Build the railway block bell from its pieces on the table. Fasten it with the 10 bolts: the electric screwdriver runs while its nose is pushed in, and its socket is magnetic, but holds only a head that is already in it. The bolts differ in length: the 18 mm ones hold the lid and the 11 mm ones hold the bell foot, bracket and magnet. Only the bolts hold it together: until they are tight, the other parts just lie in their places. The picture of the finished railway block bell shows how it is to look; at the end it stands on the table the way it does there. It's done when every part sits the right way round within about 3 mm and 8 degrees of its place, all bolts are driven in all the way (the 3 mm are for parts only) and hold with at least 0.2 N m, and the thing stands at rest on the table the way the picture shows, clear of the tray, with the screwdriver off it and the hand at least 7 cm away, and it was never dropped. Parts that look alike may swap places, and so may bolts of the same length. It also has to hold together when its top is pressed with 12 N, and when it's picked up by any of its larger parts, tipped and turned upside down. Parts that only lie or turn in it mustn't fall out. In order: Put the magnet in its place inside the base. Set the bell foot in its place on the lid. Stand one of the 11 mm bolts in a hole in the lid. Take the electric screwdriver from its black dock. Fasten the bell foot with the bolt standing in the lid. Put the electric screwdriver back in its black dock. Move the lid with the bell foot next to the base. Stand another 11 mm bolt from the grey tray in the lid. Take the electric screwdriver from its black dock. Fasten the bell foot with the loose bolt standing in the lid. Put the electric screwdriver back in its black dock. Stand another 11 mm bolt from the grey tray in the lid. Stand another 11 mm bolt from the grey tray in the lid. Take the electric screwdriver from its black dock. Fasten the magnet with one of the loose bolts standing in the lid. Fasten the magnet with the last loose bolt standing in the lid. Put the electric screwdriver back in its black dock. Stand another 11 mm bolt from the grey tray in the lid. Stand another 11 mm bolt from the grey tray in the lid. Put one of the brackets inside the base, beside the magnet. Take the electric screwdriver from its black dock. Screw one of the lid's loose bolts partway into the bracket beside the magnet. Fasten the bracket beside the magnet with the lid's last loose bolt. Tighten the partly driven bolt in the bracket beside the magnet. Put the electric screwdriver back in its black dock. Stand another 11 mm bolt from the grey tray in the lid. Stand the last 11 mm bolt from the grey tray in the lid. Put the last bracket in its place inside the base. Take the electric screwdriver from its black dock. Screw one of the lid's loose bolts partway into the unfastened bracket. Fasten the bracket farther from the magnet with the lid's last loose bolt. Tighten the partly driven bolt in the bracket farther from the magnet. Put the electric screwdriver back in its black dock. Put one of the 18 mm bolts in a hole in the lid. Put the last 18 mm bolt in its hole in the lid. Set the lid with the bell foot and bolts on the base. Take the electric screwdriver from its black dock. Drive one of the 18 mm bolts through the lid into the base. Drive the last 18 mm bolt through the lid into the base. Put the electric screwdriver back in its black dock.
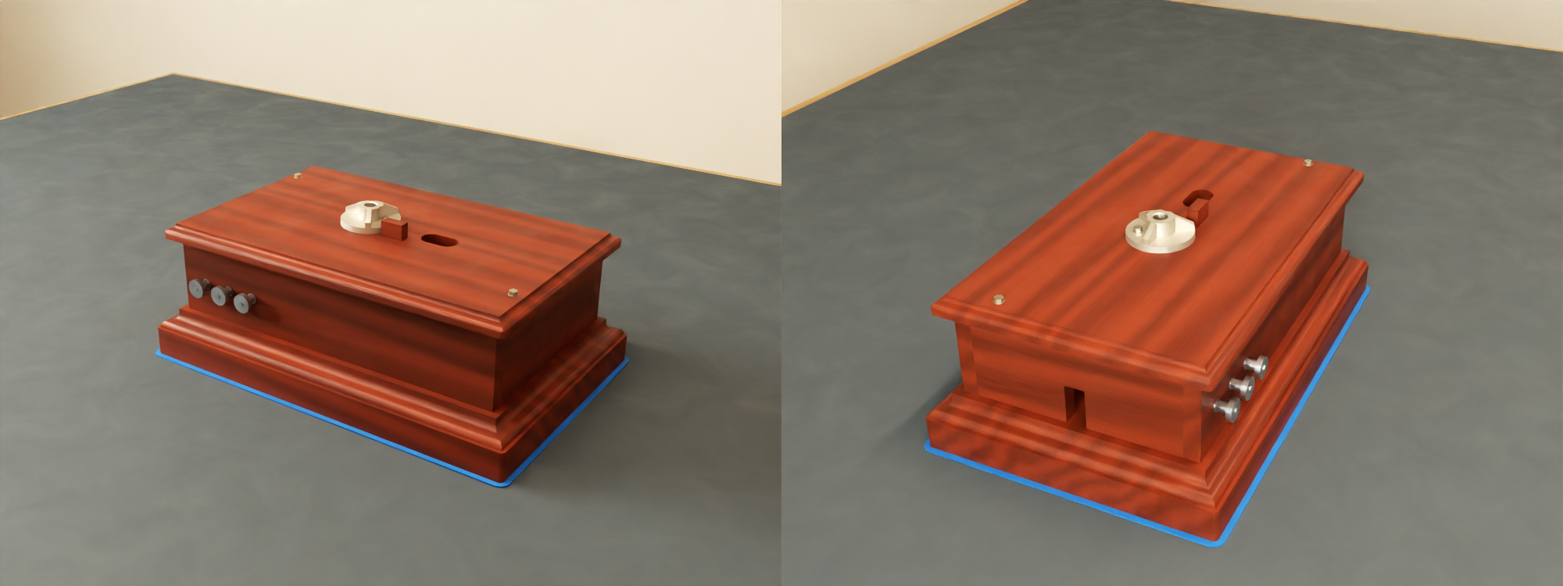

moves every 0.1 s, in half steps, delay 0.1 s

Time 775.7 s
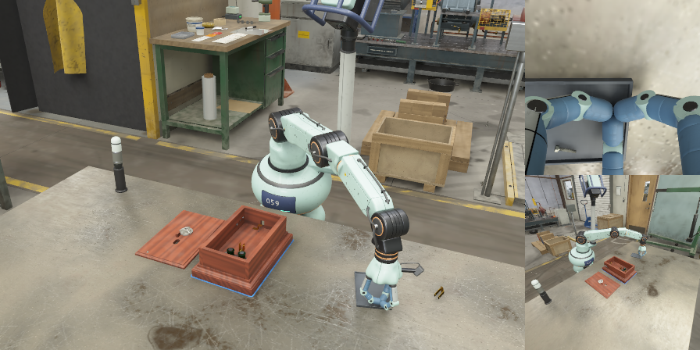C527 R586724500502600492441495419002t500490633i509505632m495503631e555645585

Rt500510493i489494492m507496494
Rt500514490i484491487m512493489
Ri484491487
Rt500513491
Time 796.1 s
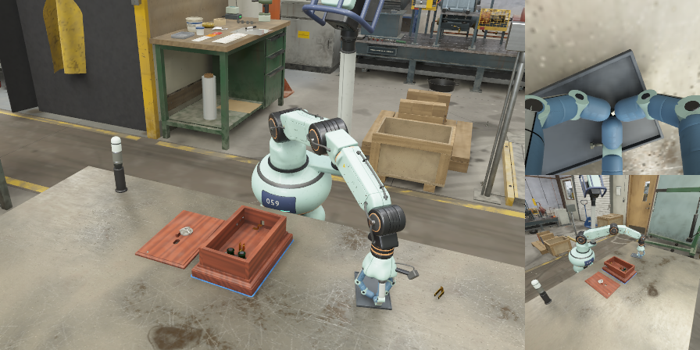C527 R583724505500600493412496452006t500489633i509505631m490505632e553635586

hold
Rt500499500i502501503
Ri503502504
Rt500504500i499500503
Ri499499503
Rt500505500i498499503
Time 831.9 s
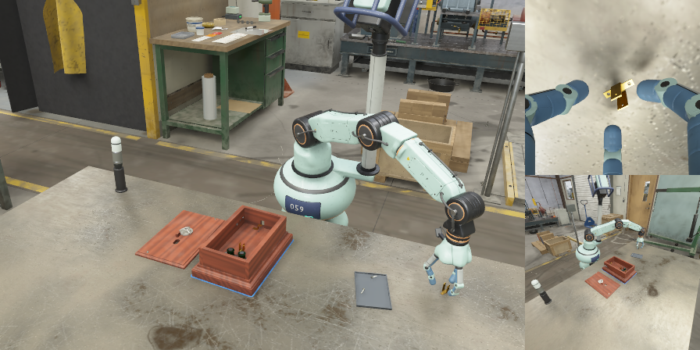C527 R634716513500600501593501463050t500467647i529517646m472516646e590628584

R503484501500484500500t500502500i498499500m502499500
R503486501500466500500t500507498i493495498m507495498
R503492501500452500500t500512496i486491495m515491495
R503494501500442500500t500519493i477487489m523487489
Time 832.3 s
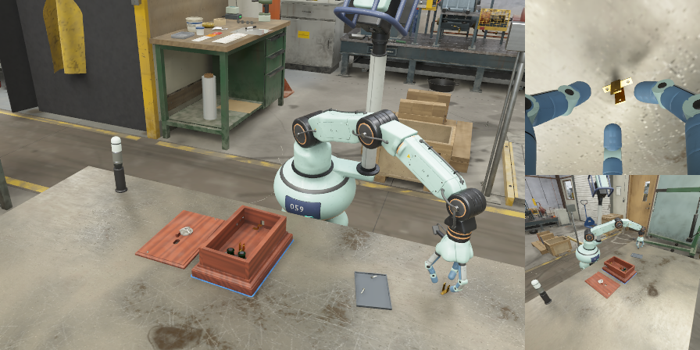C527 R635714514500600501599500485036t500474645i522513645m478512645e590627584

R504494503500438500500t500516494i481489491m519489491
R504494503500436500500t500513496i485491493m515492493
R502494504500436500500t500505500i496498500m504498500
R502494504500436500500t500501502i498500502m501500502
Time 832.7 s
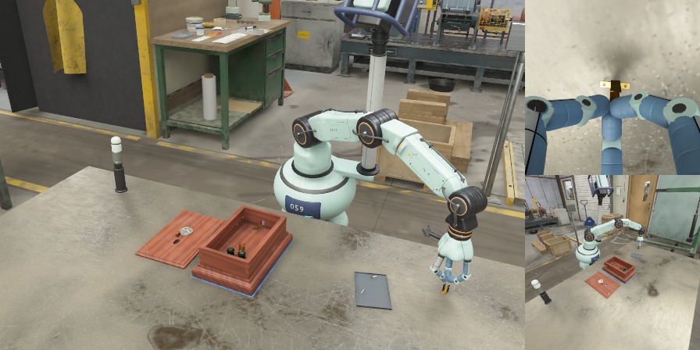C527 R635712514500600501594500534000t500490640i506502638m494502638e590626585

R502496504500438500500t500500502i500501502m500501502
R504498503500436500500t500491505i511507508m489507508
R504496504500436500500i510507506
R504496504500436500500t500493503i509506505m491506505
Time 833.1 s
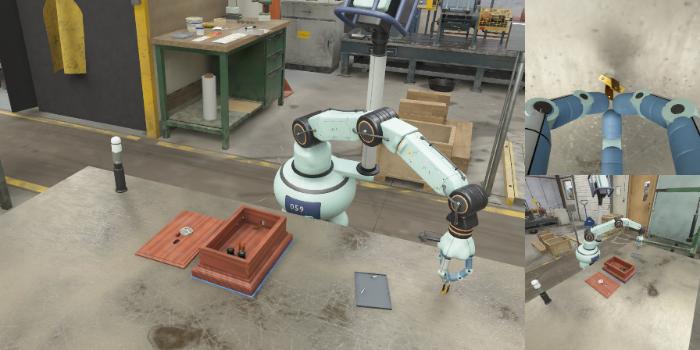C527 R636711515500600501562500578019t500482646i515508646m485508646e590625585

R504494503500436500500
R504496503500438500500t500499501
R504496503500440500500
R504496503500444500500
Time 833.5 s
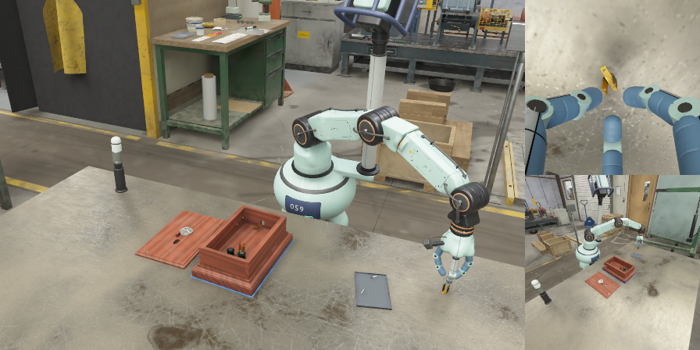C527 R637710516500600501526499597024t500480647i517510647m483510647e591625586

R503496501500450500500
R503500501500460500500
R503502501500470500500
R503502501500478500500
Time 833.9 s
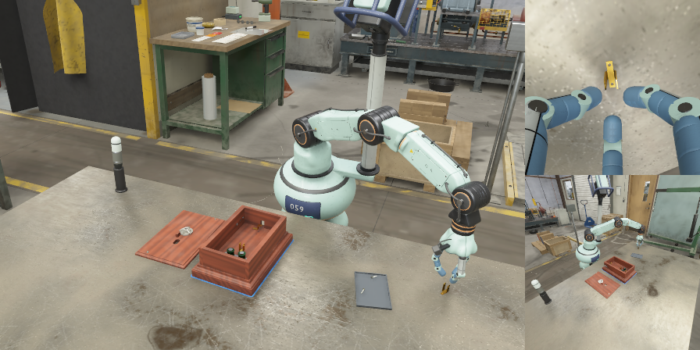C527 R638710516500600501494499600024t500480647i517510647m483510647e591625586

R501500502500486500500
R500500500
hold
hold
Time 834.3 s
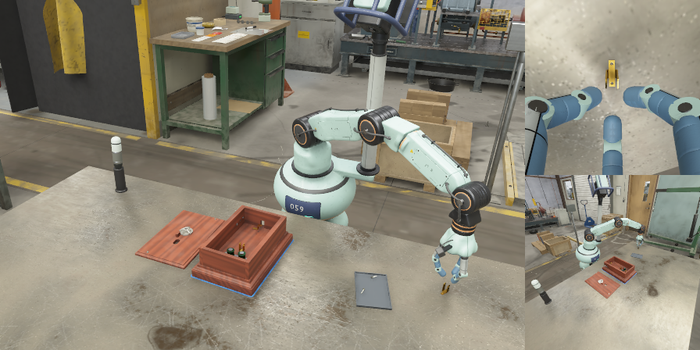C527 R638710516500600501488499599024t500480647i517510647m483510647e591625586

hold
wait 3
R500510500500498500500
R500524500
R500530500498498501500
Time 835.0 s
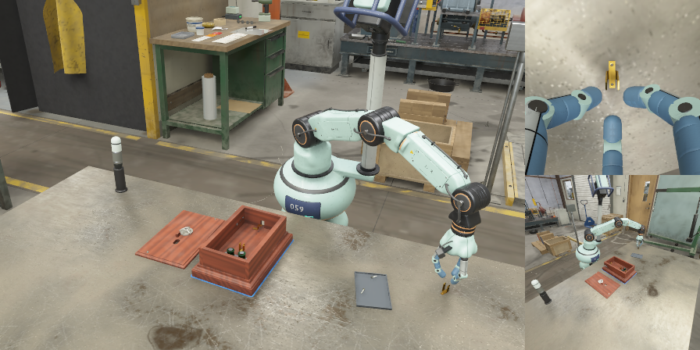C527 R638713516500600501487499599024t500480647i517510647m483510647e592626585

R499528498
R499522498
R500516500
R500512500
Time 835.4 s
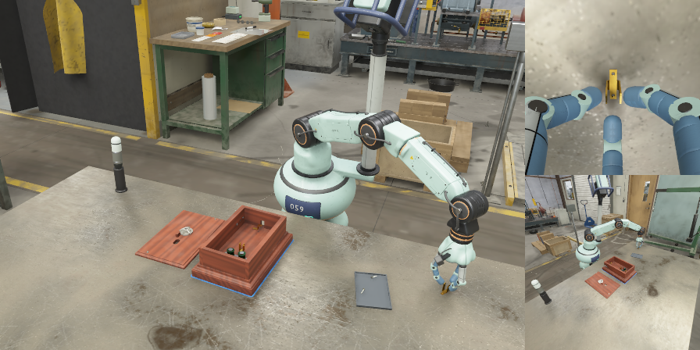C527 R638718516499600500487500599024t500480647i517510647m483510647e592628585

R500504500
hold
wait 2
Rt500503500i497498500m503498500
Rt500504498i496498498m504498498
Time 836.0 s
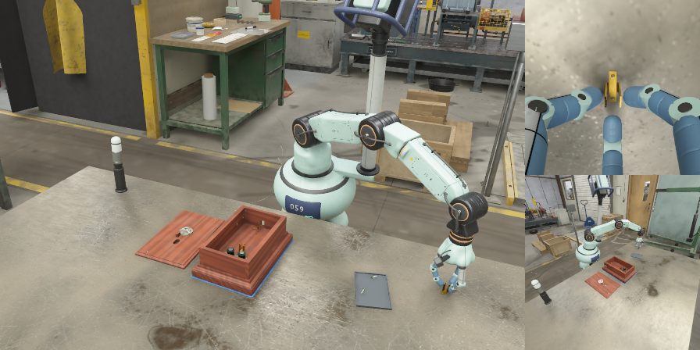C527 R638718516499600500487500599023t500481647i517510647m483510647e592628585

Rt500507497i492495496m508495496
Rt500509496i489494495m511494495
hold
Ri493494497m505497498
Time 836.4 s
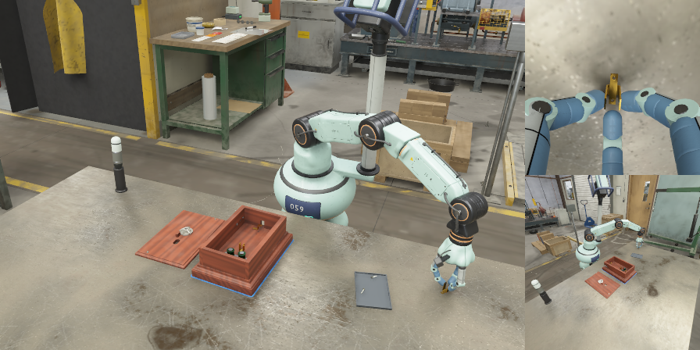C527 R638718516499600500487500599007t500486645i510509645m494504642e592628585

Rt500506498i495492497
Rt500507497i495491496
Rm501499500
hold
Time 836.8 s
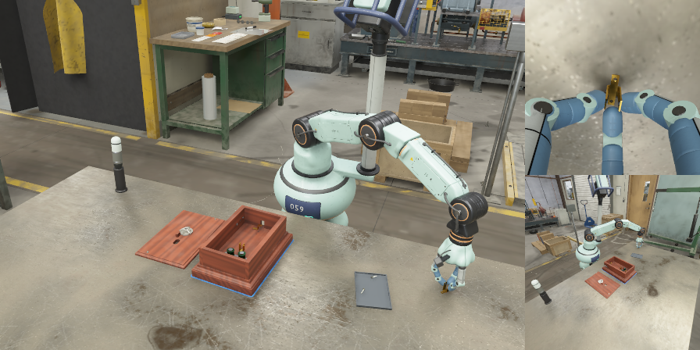C527 R638718516499600500487500599006t500486645i510509645m495503642e592628585

Rt500507497
Ri495491496
Ri495490496
hold
hold
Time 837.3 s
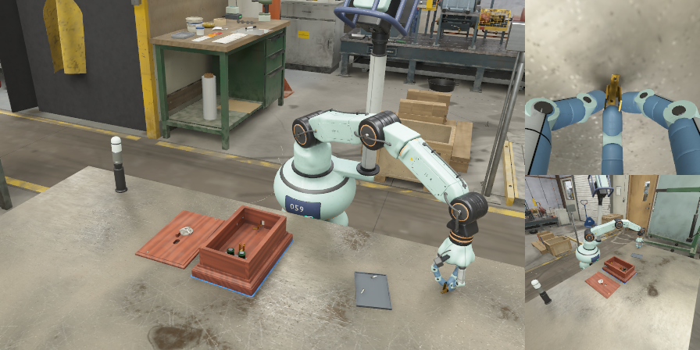C527 R638718516499600500487500599006t500486646i511509645m496502642e592628585

hold
hold
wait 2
Ri495490496
hold
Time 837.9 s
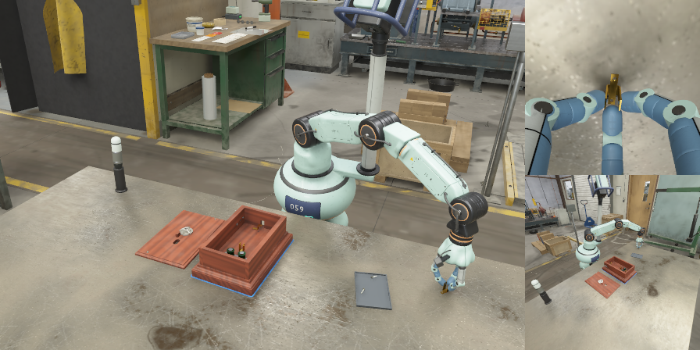C527 R638718516499600500487500599006t500486646i511508645m496502642e592628585

hold
Ri494490495
hold
hold
hold
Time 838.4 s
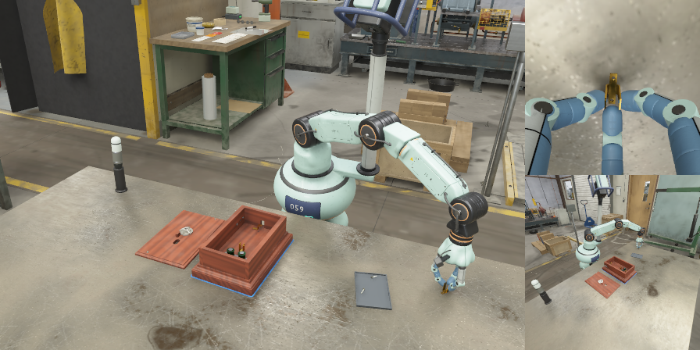C527 R638718516499600500487500599006t500486646i512508645m496502642e592628585

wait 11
Rt499508497i495490496
R498498501
R496488502500502500500t499508496i495490495
R492474502500508500500t499508496i494490495
R476462510500520500500t499508496
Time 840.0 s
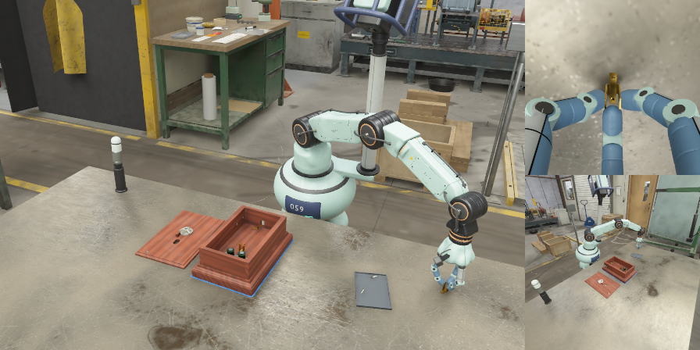C527 R637716516499600500488500599007t500486646i513508646m496502642e591626585

R455456518500530500500
R437452523500534500500t499507497
R428452525502538499500
R424456527502538499500
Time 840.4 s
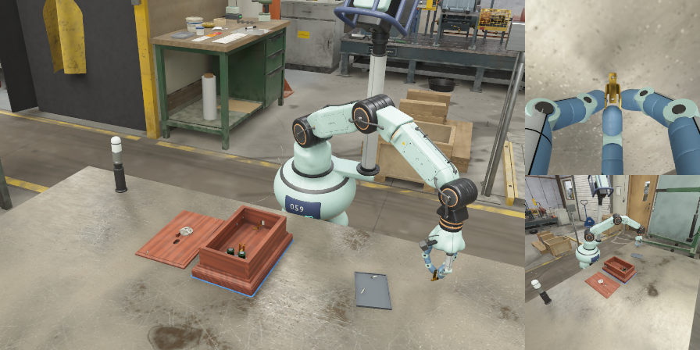C527 R626707520500600500511500599007t500486646i513507646m496502642e582610589

R420458529501540502500t499508496
R420460532501540502500
R420464532503540501500
R419466530503542501500
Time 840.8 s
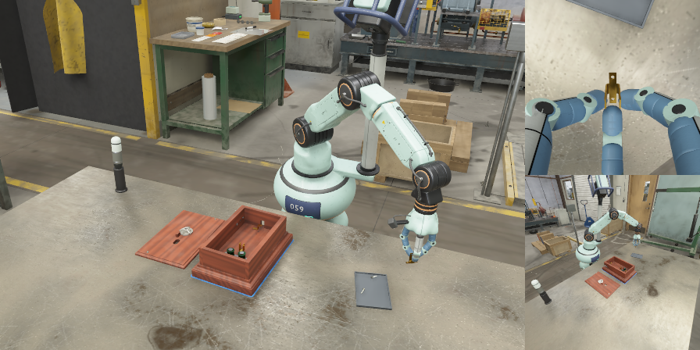C527 R609698527500600500540500592007t500486646i513507646m496502642e570596597

R419468530501542502500
R418472528500542500500
R418478528503544501500
R418480528503546501500
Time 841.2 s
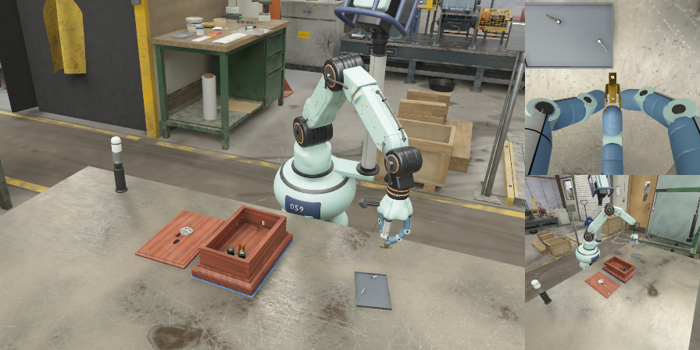C527 R588691534500600500571500571007t500486646i513507646m496502642e560586605

R418484528501546502500
R416488529501544502500
R413490528501544502500
R413492528501546502500
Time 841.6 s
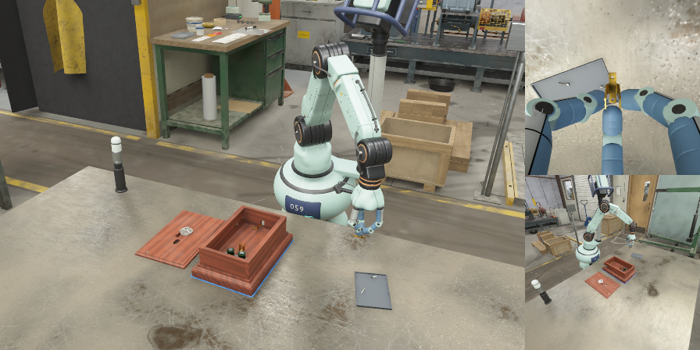C527 R572688540500600500589500546007t500486646i513507646m496502642e551580613

R416496529500546500500
R418498528500546500500
R420500529501546502500t499507497i493490495
R419502530503544501500
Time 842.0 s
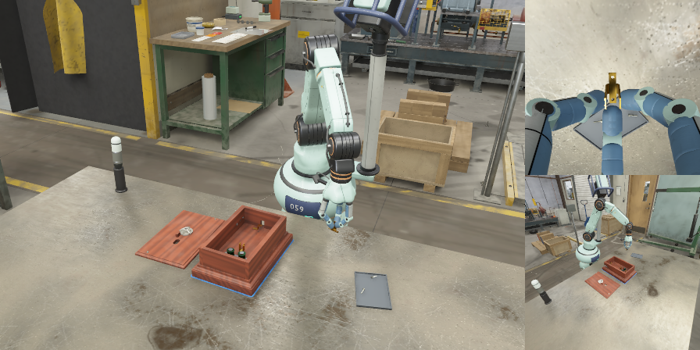C527 R553687546500600500599500511007t500486646i513507646m496502642e545576619

R416502529501544502500
R416502529501544502500
R414504530501542502500
R413508532501542502500i493491495
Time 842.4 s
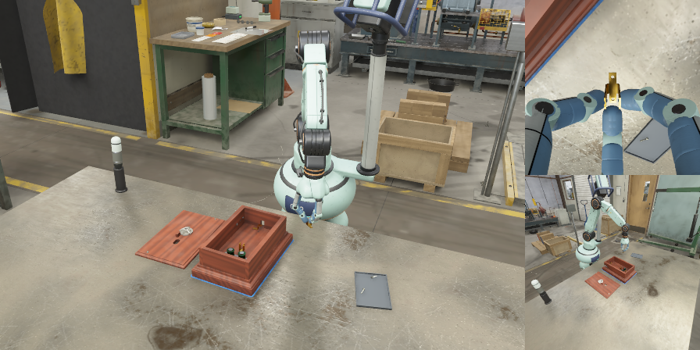C527 R535688553500600501597500478007t500486646i513507646m496502642e540574624

R416510533501542502500
R415506532501540502500
R415506532500540500500
R417508531500538500500
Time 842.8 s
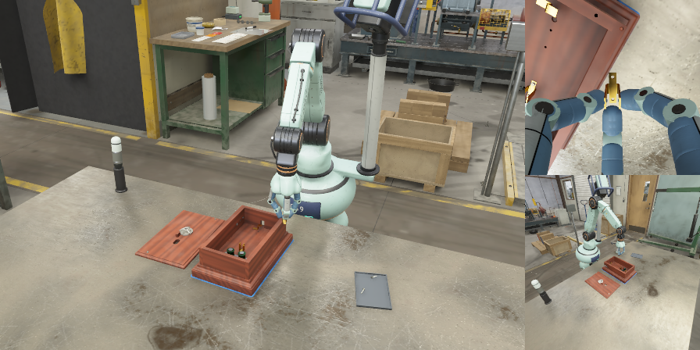C527 R516690560500600501586500448007t500486646i513507646m496502642e536574626

R418514528501538502500
R429520523501538502500
R445526519501534502500
R470536511501520502500
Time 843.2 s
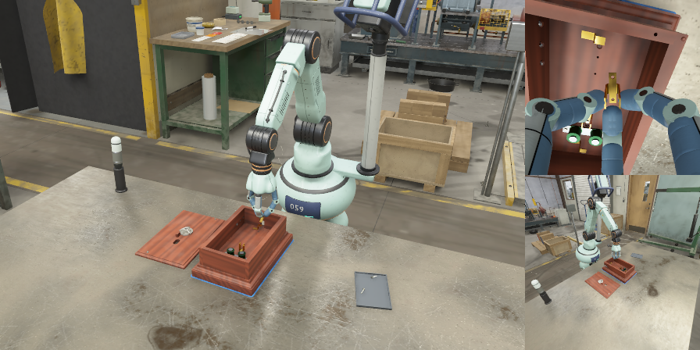C527 R499693566501600501567500426007t500486646i513507646m496502642e531576624

R490540503
R500534500
R502522499
R503512501
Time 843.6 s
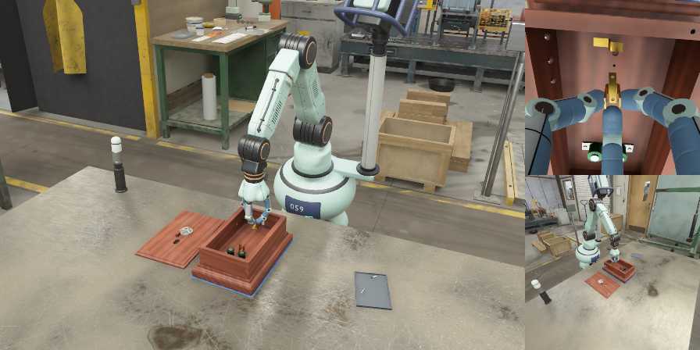C527 R497701567500600501563501422007t500486646i513507646m496502642e528578621

hold
hold
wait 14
Ri492491495
hold
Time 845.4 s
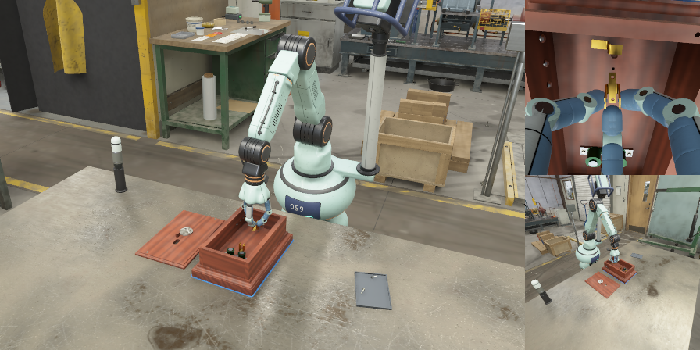C527 R497702567500600501563501422007t500486646i513507646m496502642e528578620

hold
hold
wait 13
R500502500
R499510498500504500500
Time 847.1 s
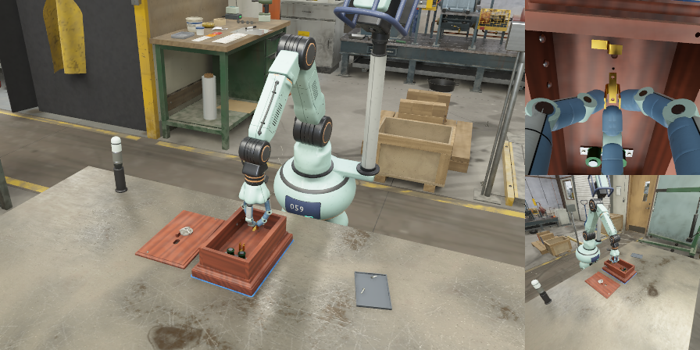C527 R497702567500600501563501422007t500486646i512507646m496502642e528578620

R498520496502508499500
R498524496503508501500
R498522496501508502500
R499516498i493491495
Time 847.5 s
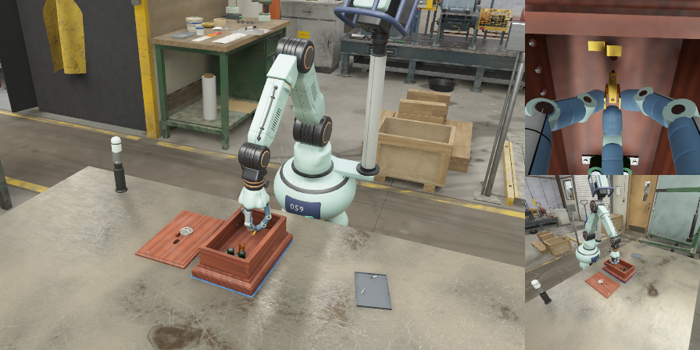C527 R497707566500600502558502419007t500486646i512507646m496502642e527581617

R500514500500502500500
R500510500
R500506500
hold
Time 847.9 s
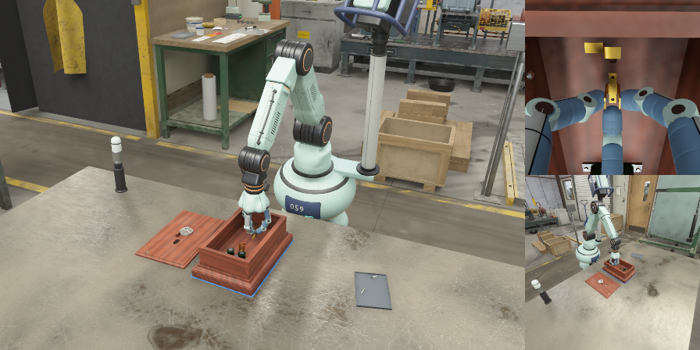C527 R497709566500600502557502418007t500486646i512507646m496502642e526582616

R500502500
hold
R500502500
Rt500507497i493493496m501499500
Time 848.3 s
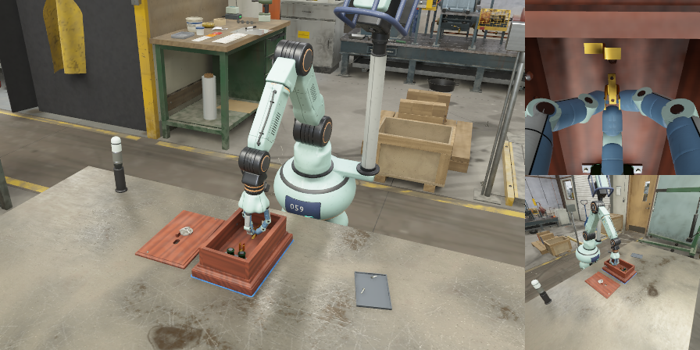C527 R497709566500600502557502418005t500487645i511506645m496502642e526582616

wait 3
Rt500506497i494493496
Rt500502499i497497499
Rt500499500i501500500m499500500
Rt500497500i503501500m497502500
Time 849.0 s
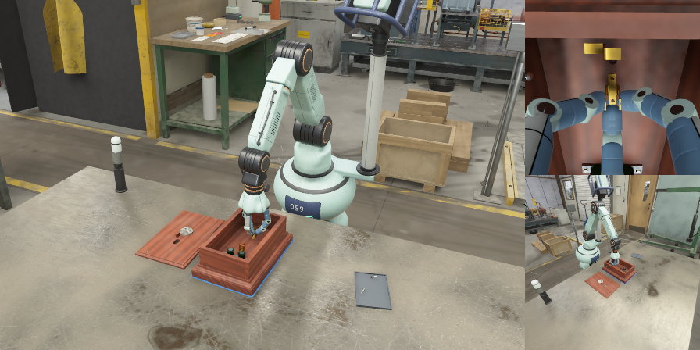C527 R497709566500600502557502418004t500487646i511507646m496502642e526582616

Rt500495500i504502500m495503501
hold
Rm493504502
Rt500498501i502501501m493504503
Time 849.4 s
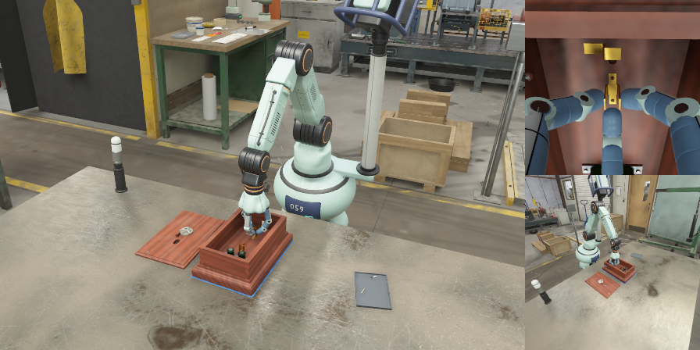C527 R497709566500600502557502418013t500483646i515508646m492504643e526582616

Rt500498501i502501501m493504503
Rm495503503
Ri501501500
Rm498502501
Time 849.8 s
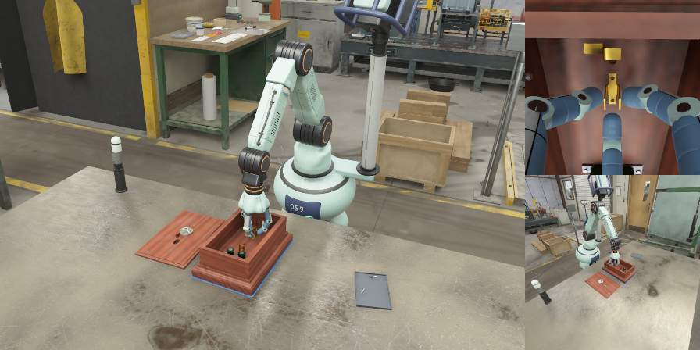C527 R497709566500600502557502418022t500481647i517509646m484509646e526582616

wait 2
R500498500
R500484500
R500468500
R500460500
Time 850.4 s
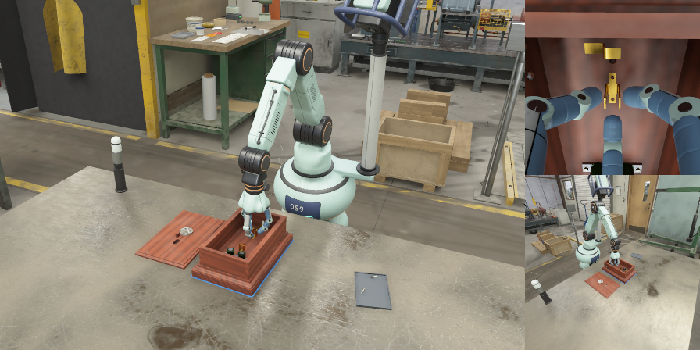C527 R497707566500600502557502418023t500480647i517510646m483510647e527580618

R500462500
R500476500
hold
hold
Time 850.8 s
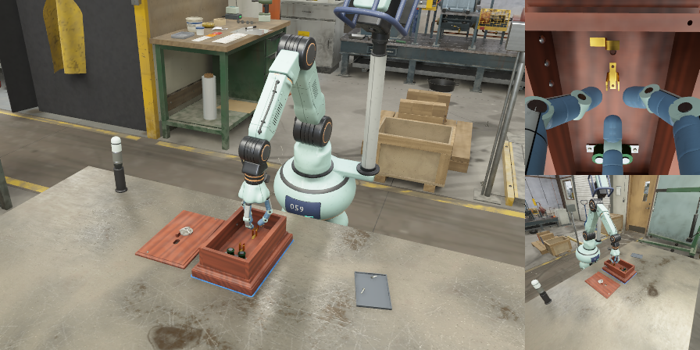C527 R497700566500600502557502418023t500480647i517510646m483510647e528578620

hold
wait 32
R500494500
R498482501
R497468499
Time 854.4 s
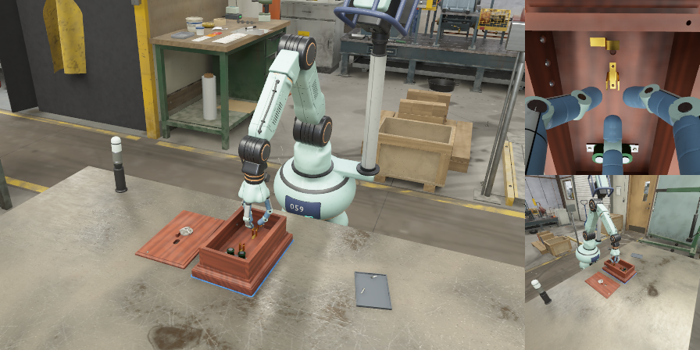C527 R497699566500600502557502418023t500480647i517510646m483510647e529577621

R500460500
R500458500
R502466499
R502480499
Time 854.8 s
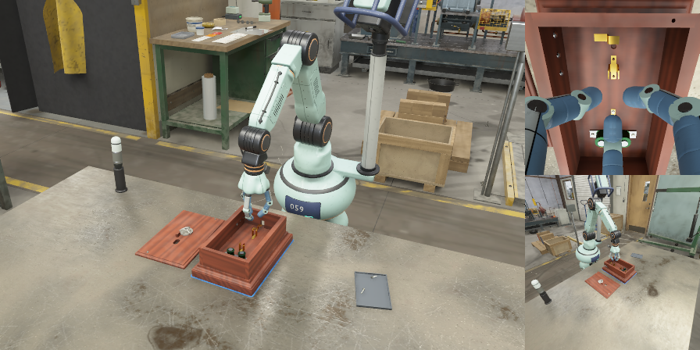C527 R497690566500600502557502418023t500480647i517510646m483510647e531575626

R500492500
hold
R500500500
hold
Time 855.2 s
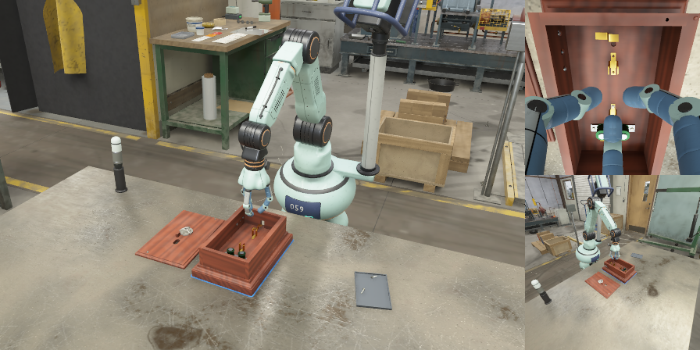C527 R497689566500600502557502418023t500480647i517510646m483510647e532575626

hold
B500498500
B500492500
B500485500
B500477500
B501472500
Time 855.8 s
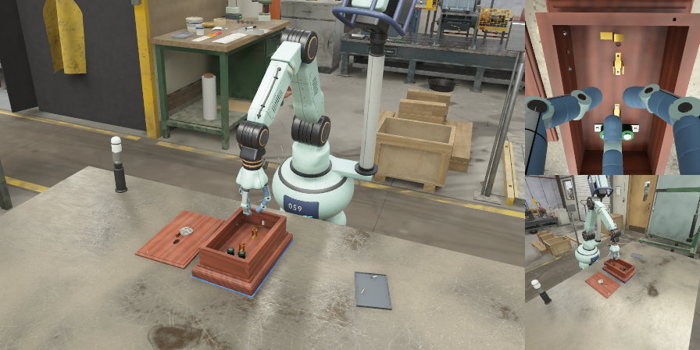C527 R493689568500600502557502418023t500480647i517510646m483510647e526575628

B501470499
B500470499
B500471500
B500476500
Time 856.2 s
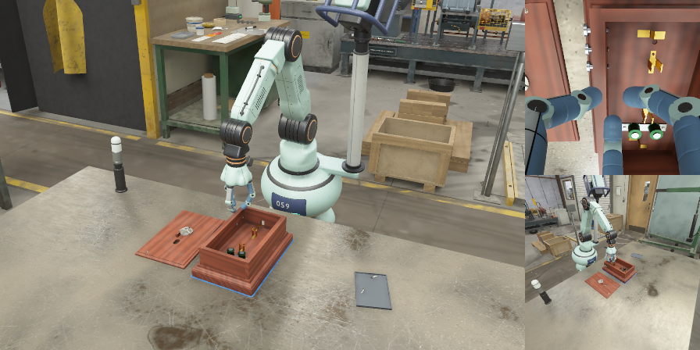C527 R480689573500600502557502418023t500480647i517510646m483510647e514575633

B501482500
B501489500
hold
hold
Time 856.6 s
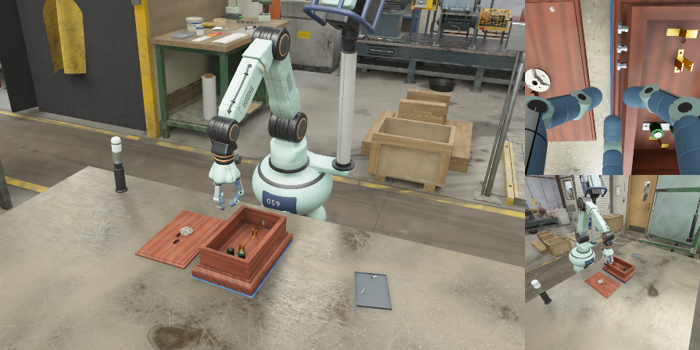C527 R473689576500600502557502418023t500480647i517510646m483510647e508575635

hold
hold
hold
hold
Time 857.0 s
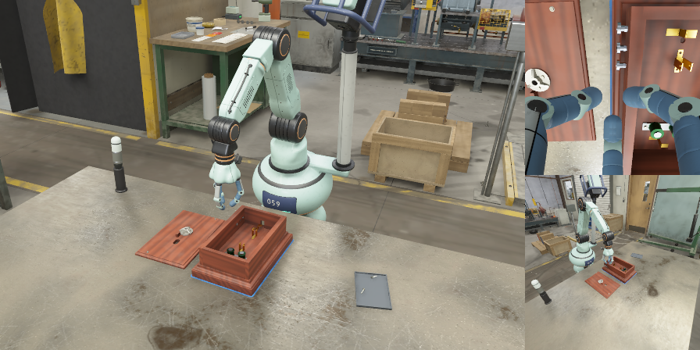C527 R474689576500600502557502418023t500480647i517510646m483510647e509575635

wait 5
Rt500499500i501501500m499500500
R498492501500502500500
R496478504500504500500t500499500
R479470520500508500500t500498500i502501500m498501500
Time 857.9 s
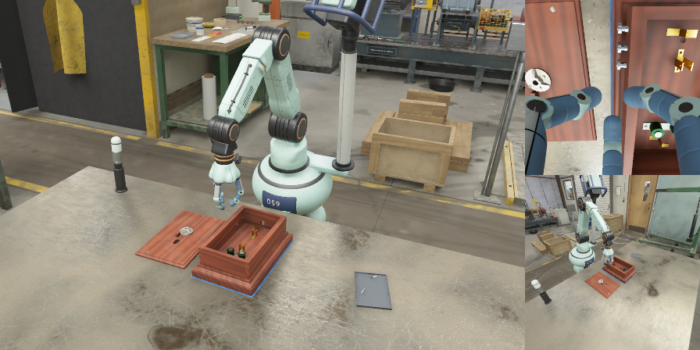C527 R473687576500600502556502417025t500480647i518510646m483510647e509574637

R454468537500512500500i501500500
R435470548500516500500t500496500i504502500m496502500
R426472553500518500500t500499500i501501500m499501500
R421476556500518500500t500495500i504503500m496503500
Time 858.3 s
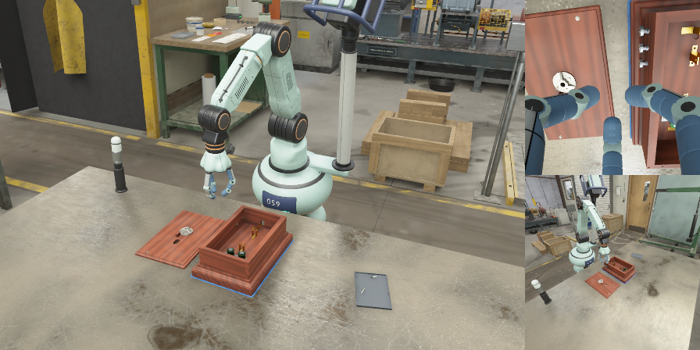C527 R463681584500600502548501412030t500477647i520511646m480511647e508572642

R419478557501518502500t500499500i501501500m499501500
R419478561501520502500t500494500i505503500m495503500
R417478562501522502500t500499500i501501500m499500500
R418480564501522502500t500494500i506503500m494503500
